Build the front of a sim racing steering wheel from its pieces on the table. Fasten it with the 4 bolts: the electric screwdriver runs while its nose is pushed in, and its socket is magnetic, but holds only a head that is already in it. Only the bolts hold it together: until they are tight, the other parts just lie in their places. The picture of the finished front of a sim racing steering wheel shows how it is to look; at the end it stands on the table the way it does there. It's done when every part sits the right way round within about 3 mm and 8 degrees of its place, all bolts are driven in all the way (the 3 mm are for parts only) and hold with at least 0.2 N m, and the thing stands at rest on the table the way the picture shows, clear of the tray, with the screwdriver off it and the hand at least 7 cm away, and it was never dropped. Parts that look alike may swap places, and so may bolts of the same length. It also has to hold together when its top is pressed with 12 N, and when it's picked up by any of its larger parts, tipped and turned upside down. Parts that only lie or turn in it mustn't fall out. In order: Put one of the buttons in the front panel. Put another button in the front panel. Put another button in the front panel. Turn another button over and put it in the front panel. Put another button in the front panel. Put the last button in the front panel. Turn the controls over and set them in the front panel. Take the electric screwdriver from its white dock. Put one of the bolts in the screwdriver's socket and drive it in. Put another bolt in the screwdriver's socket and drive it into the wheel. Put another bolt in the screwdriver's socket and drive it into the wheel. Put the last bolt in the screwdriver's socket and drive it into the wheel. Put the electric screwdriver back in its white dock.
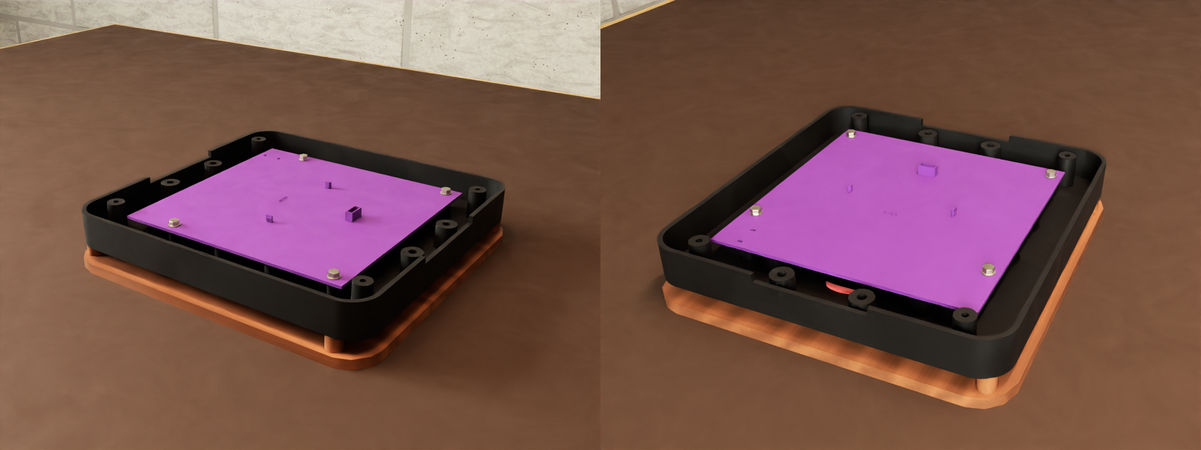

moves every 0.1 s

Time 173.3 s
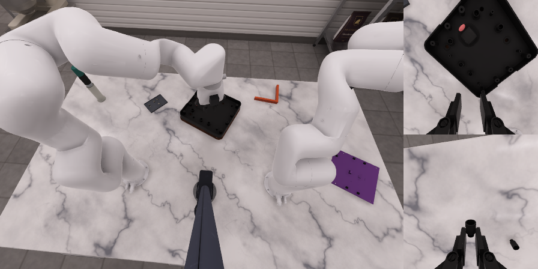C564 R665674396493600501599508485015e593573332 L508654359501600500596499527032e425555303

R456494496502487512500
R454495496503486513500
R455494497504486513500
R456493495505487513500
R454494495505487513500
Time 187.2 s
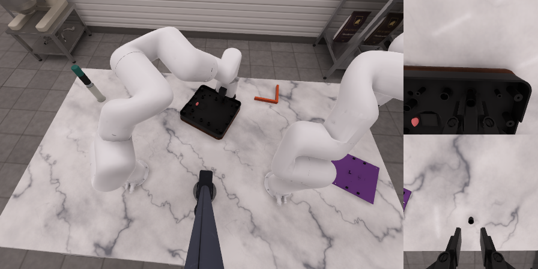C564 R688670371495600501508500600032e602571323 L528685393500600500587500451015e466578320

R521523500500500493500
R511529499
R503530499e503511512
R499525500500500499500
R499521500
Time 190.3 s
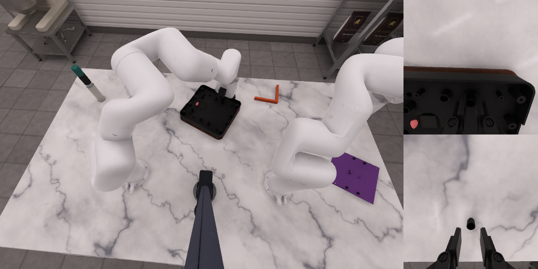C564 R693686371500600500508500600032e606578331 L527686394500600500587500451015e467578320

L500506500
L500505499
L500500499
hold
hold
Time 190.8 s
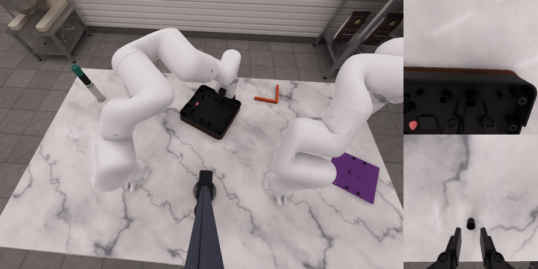C564 R693686371500600500508500600032e606578331 L527686394500600500587500451015e467578320

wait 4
L500500500
L500501500
L500502500
L500503500
hold
hold
hold
L499503499
hold
hold
hold
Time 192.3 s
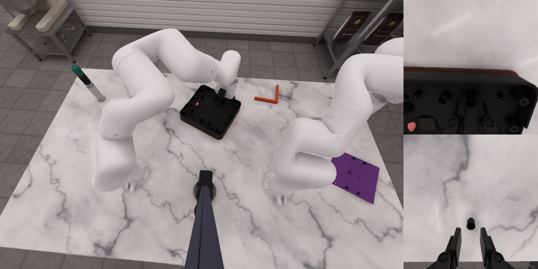C564 R693686371500600500508500600032e606578331 L527687393500600500587500451015e467578320

hold
L500501500
L500502500
L500503500
L500503500
L500502500
L500503500
hold
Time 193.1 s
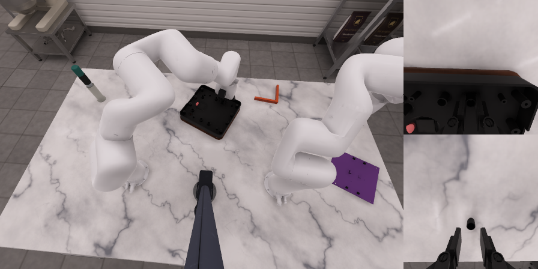C564 R693686371500600500508500600032e606578331 L527688393500600500587500451015e467579320

L500504499
hold
L499503499
hold
L499502499499500501500
L500500500500500500500
hold
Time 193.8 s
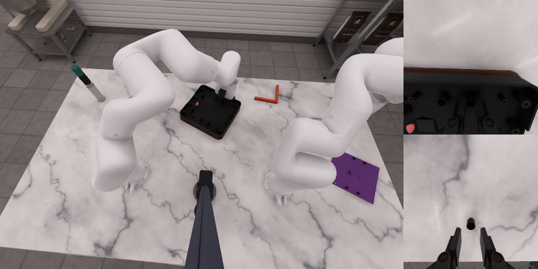C564 R693686371500600500508500600032e606578331 L527688393500600500587500451015e467579321

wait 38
L500500500500500500514
R499501500 L500500500500500500504
R499502500
R498504501 L500498500
R498506500 L500495500
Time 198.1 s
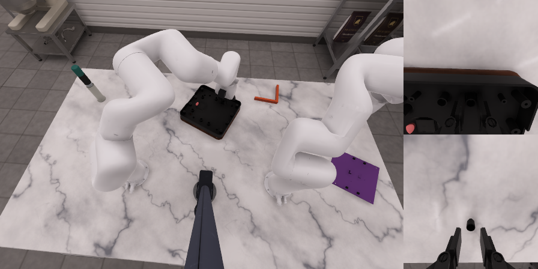C564 R692686371500600500508500600032e606578331 L527688393500600500587500451019e467579320

R497509500 L500488500
R498510499 L500482500500500500513
R498509500 L494476502
R500507498 L485473503
R500504500 L473473505
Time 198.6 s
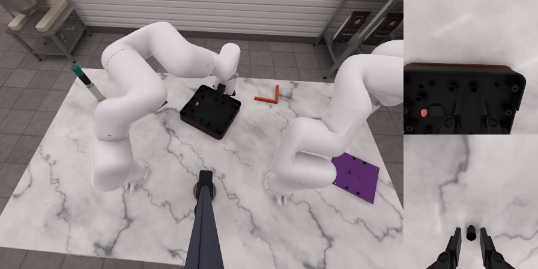C564 R692691371500600500508500600032e607579332 L525678394500600501587500451027e462574319

R499504500 L465476504
L457480505
R500501500500500500468 L453482506
L452483507
L451482508
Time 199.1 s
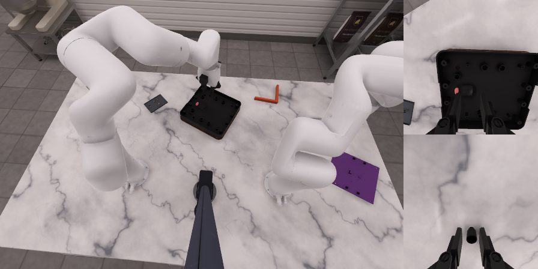C564 R691692371500600500508500600024e607580333 L503667397501600501587500451033e447564315

L450482509
L450483507
L451485507
L452485507
L451484507
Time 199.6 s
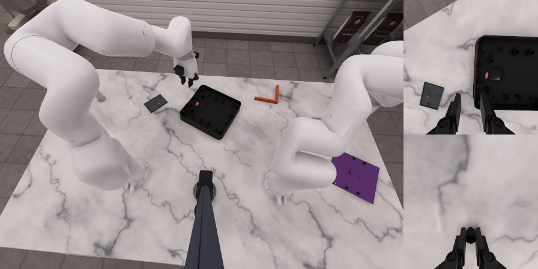C564 R691692371500600500508500600015e607580333 L476658401501600501587500451033e432559311

L452484506
L456485506
L462489505
L474492504
L482495503
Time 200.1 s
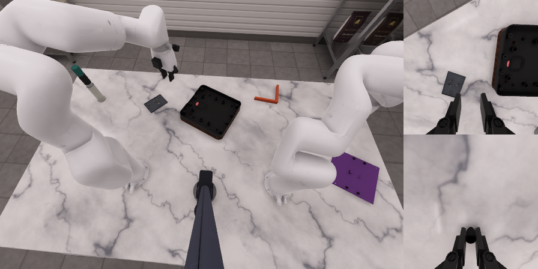C564 R691692371500600500508500600015e607580333 L455652404501600500587500451033e422557307

L493497502
hold
hold
L500500500
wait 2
R500499500
R500496500
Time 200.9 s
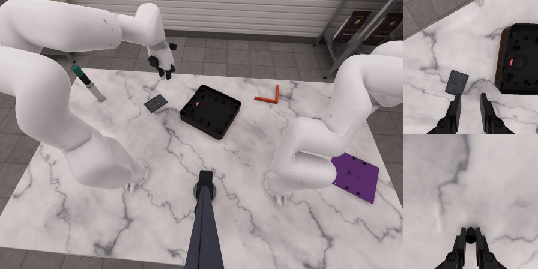C564 R691692371500600500508500600015e607580332 L453651404500600500587500451033e421557307

R500492500
R500484500
R499477500
R498469501
R495466499500499500500
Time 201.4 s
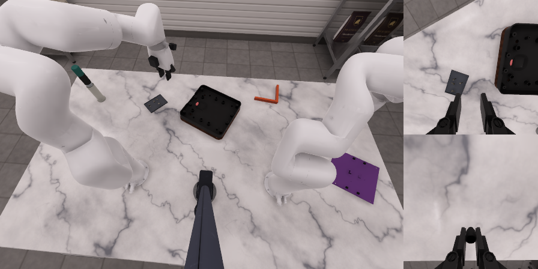C564 R691682371500600500508500600015e605575329 L453651404500600500587500451033e421557307

R487470500500498500500
R478478500499497500500e483485485
R465487502499494501500
R458494502500493500500
R452499500500492500500
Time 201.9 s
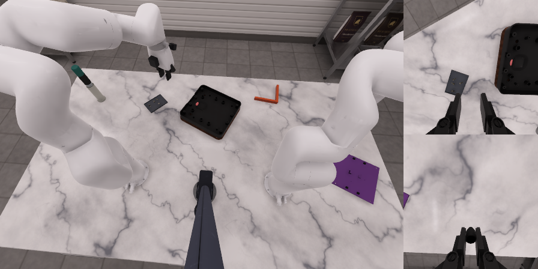C564 R677672371500600501501499600015e596566318 L453651404500600500587500451033e421557307

R448500501500491500500
R449500501499491500500
R448501501499491501500
R449500502500492501500
R448500502500492501500
